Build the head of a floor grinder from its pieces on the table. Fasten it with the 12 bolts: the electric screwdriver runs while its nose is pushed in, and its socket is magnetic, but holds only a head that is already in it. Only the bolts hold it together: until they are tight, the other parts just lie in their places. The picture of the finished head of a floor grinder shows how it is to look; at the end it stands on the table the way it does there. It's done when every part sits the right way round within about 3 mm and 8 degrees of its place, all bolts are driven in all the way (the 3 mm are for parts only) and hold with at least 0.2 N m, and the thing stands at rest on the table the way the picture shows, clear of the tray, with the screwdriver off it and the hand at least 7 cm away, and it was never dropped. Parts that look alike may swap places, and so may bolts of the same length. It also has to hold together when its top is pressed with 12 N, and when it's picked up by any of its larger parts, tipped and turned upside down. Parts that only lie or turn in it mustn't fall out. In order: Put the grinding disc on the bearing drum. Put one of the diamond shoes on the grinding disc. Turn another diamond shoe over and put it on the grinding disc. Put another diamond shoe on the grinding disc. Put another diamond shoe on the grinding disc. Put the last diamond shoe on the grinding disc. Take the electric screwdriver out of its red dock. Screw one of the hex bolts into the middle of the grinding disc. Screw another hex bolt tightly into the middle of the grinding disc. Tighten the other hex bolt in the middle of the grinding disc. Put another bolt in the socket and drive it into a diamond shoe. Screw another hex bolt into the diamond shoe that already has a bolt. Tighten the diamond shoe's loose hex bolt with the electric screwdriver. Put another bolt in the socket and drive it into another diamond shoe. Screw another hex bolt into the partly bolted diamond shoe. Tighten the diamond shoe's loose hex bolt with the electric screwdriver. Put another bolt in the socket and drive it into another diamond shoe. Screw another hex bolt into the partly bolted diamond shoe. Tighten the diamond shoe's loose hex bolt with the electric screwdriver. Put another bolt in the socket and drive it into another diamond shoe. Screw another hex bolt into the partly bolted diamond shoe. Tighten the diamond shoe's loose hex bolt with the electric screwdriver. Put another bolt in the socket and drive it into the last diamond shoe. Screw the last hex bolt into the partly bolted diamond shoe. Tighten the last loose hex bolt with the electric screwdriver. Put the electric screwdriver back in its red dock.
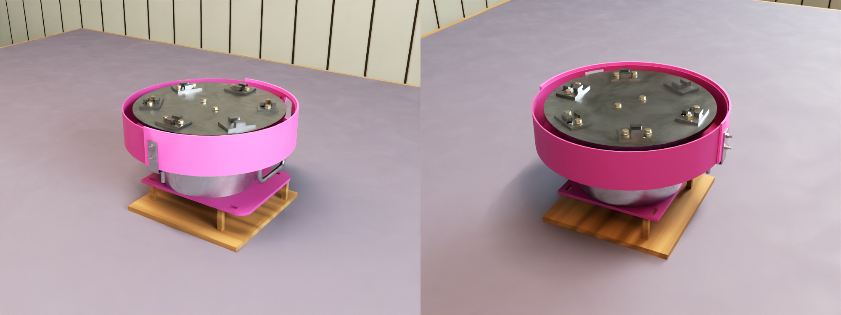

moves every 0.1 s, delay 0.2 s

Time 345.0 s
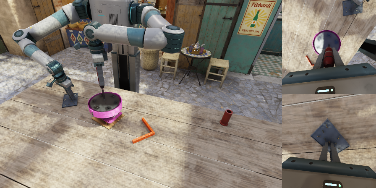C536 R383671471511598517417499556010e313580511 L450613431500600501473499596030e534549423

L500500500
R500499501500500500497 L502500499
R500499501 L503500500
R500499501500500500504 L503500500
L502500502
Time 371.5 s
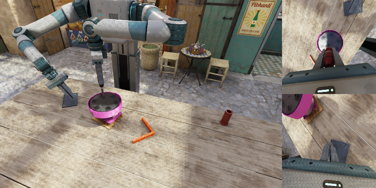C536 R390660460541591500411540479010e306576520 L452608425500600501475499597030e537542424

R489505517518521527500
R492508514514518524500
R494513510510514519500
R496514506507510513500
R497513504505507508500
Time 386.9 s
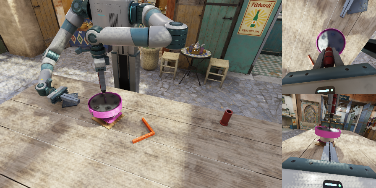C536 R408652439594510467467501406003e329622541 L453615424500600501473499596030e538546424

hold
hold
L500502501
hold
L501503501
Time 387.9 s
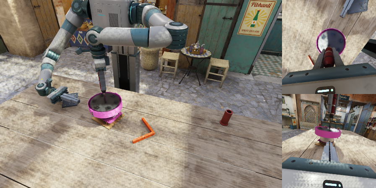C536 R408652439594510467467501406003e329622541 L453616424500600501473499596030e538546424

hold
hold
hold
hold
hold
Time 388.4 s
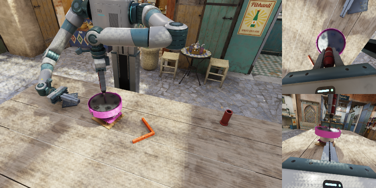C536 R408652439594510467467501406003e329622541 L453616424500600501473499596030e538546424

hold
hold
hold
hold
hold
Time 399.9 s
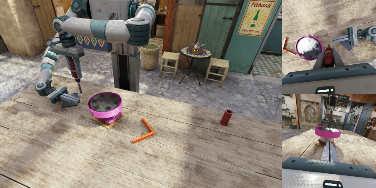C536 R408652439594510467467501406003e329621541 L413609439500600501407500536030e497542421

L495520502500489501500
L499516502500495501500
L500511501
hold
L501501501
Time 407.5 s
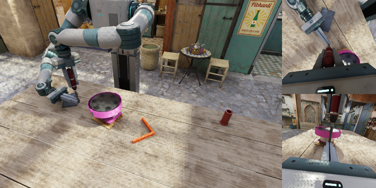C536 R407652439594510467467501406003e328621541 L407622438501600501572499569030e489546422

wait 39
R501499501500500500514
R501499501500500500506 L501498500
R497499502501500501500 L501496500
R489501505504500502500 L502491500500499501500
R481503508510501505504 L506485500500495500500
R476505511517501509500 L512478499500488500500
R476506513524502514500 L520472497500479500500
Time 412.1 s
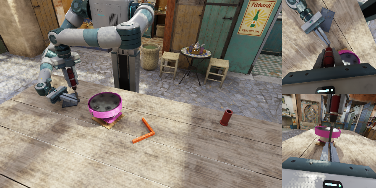C536 R406652439594512468467503406009e326619542 L407621438501600501572499569030e490545422

R480508514530504518500 L529468495500470500500
R484508514534507521500 L537467493500465500500
R487508515536509522500 L545471491500464500500
R488508515536512523500 L551477490500466500500
R488507515535514524500 L556485489500470500500e556490501
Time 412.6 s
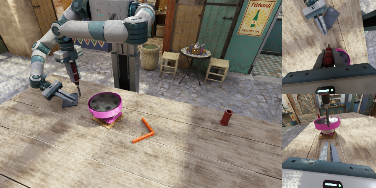C536 R398655444588539472461527412011e313605541 L415611437501600501548499588030e498540420

R487506514534515525500e490450461 L560491488501474500500
R486505514533517526500 L563495487500477500500e563497507
R486506514532519528497 L566499487501478500500
R485504514530521529509 L566498486500478500500
R483504514527522530500 L565500487500479499500
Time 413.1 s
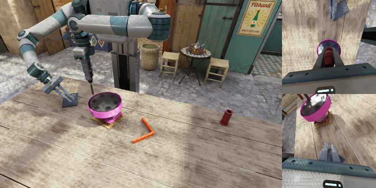C536 R392659450565575487434547441011e306583528 L437605431500600501508499600030e522537421

R483503515525523531500 L558502489500481499500
R484503514523523531497 L548505491500484499500
R485505514520522530500 L533508494500489500500
R488508512516519527500 L520510497500494500500e517504507
R491513509511515521505e525502468 L509509499500497500500
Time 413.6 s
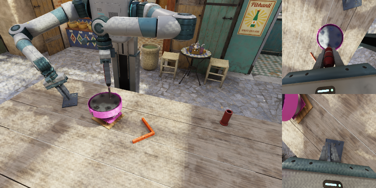C536 R385661456525597509404526487004e313571507 L464606425500600501477499597030e550538428

R494514506507511515500 L503506500e501502501
R497514505505507510500
R498509503 L500499501
hold
hold
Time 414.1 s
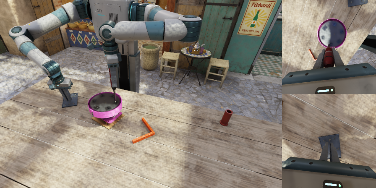C536 R382666459503598519400502506009e319573499 L467610424500600501473499596030e552540429

hold
R500500501
hold
hold
hold
hold
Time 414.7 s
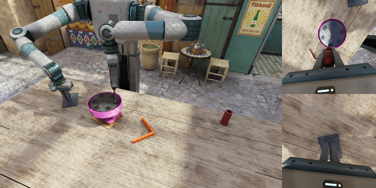C536 R382667459502598521400500507009e320573498 L467610424500600501473499596030e552539429

hold
hold
hold
hold
hold
hold
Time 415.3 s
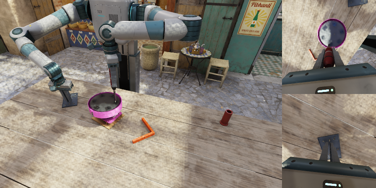C536 R382667459502598521400500507009e320573498 L467610424500600501473499596030e552539429

hold
hold
hold
hold
hold
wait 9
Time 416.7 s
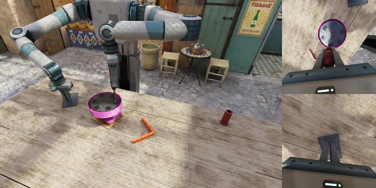C536 R382667459502598521400500507009e320573498 L467610424500600501473499596030e552539429

hold
hold
hold
hold
hold
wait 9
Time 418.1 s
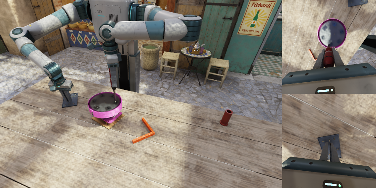C536 R382667459502598521400500507009e320573498 L467610424500600501473499596030e552539429

hold
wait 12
R500501501 L500499501
R500502501 L500501501
R500505501500501500500 L500502501
R500507501 L500502501
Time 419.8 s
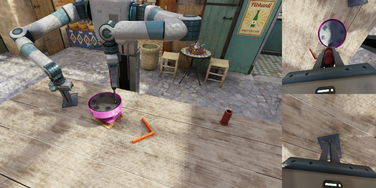C536 R382667459502598521400500507009e320574498 L467610424500600501473499596030e552539429

R500507501500502500500 L500502501
R500507501 L500502501
R500505500
R500505500 L500501502
hold
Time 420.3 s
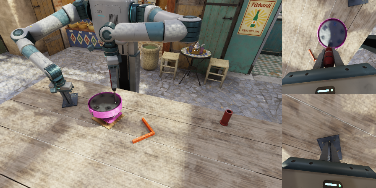C536 R382670459502598521400500509009e321576498 L467612424500600501473499596030e552540429

R500502501 L500501502
R500501501
hold
hold
hold
hold
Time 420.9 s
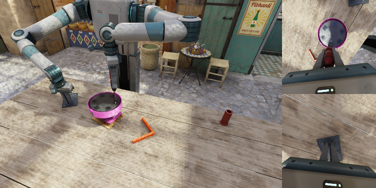C536 R382671459502598521400500509009e321576498 L467612424500600501473499596030e552540429

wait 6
L499499501
R500500501
L498499501
hold
L499499501
R501500501500500500497 L501498500
hold
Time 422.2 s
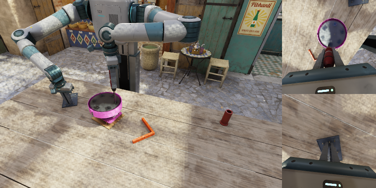C536 R382671459502598521400500509009e321576498 L467612424500600501473499596030e552541429

L502498501
R500500502 L502498503
L501498504
R500500502499500500496 L499498503
L498498502500500499500
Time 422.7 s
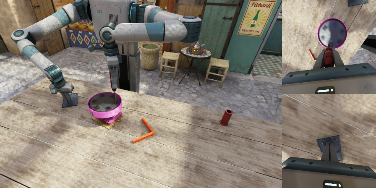C536 R382671459502598521400500509003e321576498 L467612424499600501473499596030e552541429

hold
R500500501500500500509 L498498500
L499499499
L500499499
R500500501500500500509 L501499501
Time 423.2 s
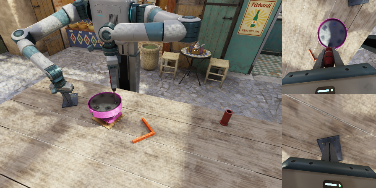C536 R382671459502598520400500509002e321576498 L467612424500600501473499596030e552540429

hold
hold
L500499502
hold
R500500501500500500509
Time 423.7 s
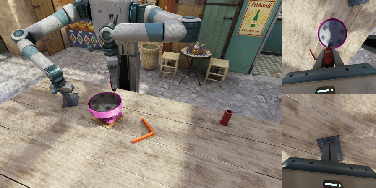C536 R382671459502598520400500509003e321576498 L467612424500600501473499596030e552541429

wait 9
L500499501
L500500501
L500502502
hold
L500501501
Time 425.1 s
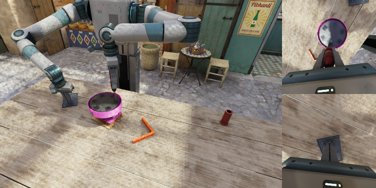C536 R382671459502598520400500509003e321576498 L467613424500600501473499596030e552541429

L499500500
hold
L500500501
L501500502
L501500503
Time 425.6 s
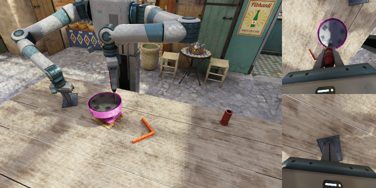C536 R382671459502598520400500509003e321576498 L467613424500600501473499596030e551541429

L500500503
L499500502
hold
L499500500
hold
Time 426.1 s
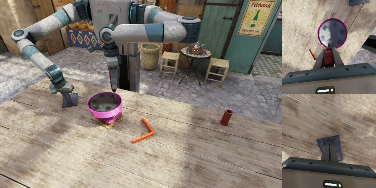C536 R382671459502598520400500509003e321576498 L467613424500600501473499596030e551541429

L500500501
hold
L500501502
hold
hold
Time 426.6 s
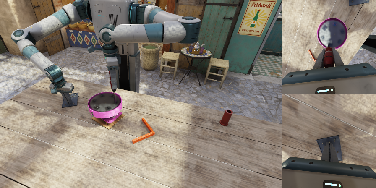C536 R382671459502598520400500509003e321576498 L467613424500600501473499596030e551541429

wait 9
R500498501
R500495501500499499500 L500501501
R501490500499498498500
R503484499497496495500 L500502501
R505480497495493490500
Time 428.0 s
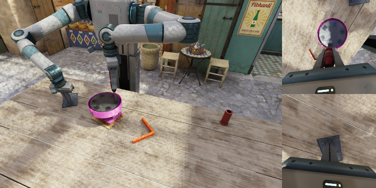C536 R382671459502598521400500509003e321576498 L467613424500600501473499596030e551541429

R509478495492488484500
R512479493488484478500 L500502501
R516479490484480473500
R517480488480479471500 L500503501
R518479487477478470500
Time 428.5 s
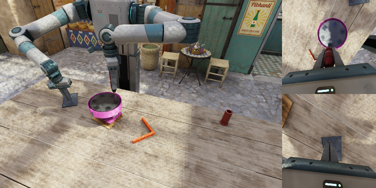C536 R385664457515598513401516496003e315573504 L467614424500600501473499596030e551542429

R518480487475478471500
R518479487473479471500
R518480487471480472500
R517483486469482473500
R516487486467484474500
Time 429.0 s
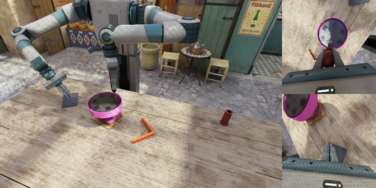C536 R392656452552585495422545457003e306578521 L467614424500600501473499596030e551542429

R515491486466486475500
R513494485464488476500 L501503501
R513496485463490477500
R513497486463492478500
R514499488465494480500
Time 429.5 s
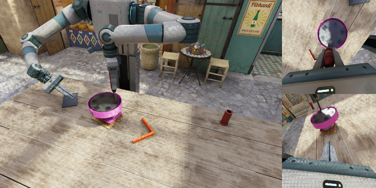C536 R399650446581554478452539421003e307594535 L467614424500600501473499596030e551542429

R514501489469497483500
R516503491476498487500
R515505493483499491500
R514504495489500494500
R510503497
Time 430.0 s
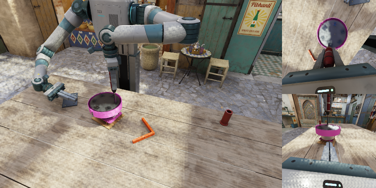C536 R405651440593516468467507406003e324619542 L467614424500600501473499596030e552542429

R506502499497500498500
hold
hold
hold
hold
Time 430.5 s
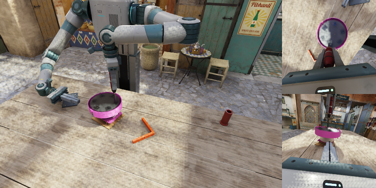C536 R408652439594510467467501406003e328622541 L467614424500600501473499596030e552542429

hold
hold
hold
hold
hold
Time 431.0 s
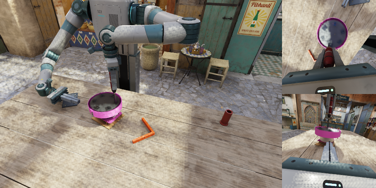C536 R408652439594510467467501406003e328622541 L467614424500600501473499596030e552542429

L500500501
L500498501
L499495501
L496491502500498500500
L490486504500496500500
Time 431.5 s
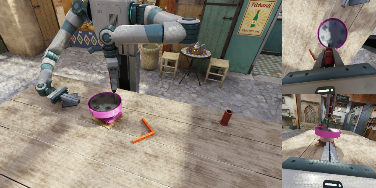C536 R408652439594510467467501406003e328622541 L467614424500600501473499596030e552542429

L477483507500491500500
L464486511500487500500
L450490515500481500500e451493483
L441493517500478500500
L436495519499476501500
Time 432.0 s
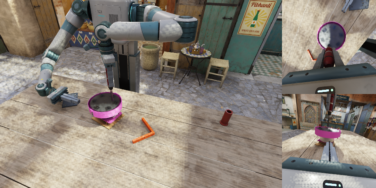C536 R408652439594510467467501406003e328622541 L459610426500600501463499593030e541540425

L434496519499475501500
L434496520499474501500e432496491
Re499498497 L436496519500472501500
L441496518500469501500
L447496516500466501500
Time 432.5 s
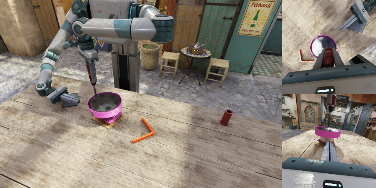C536 R408652439594510467467501406003e328622541 L436609433500600501436500577030e519538421

L455498514500462500500
L462501512500460500500
L470507510499463500500
L478514508499470501500
L487520505499479501500
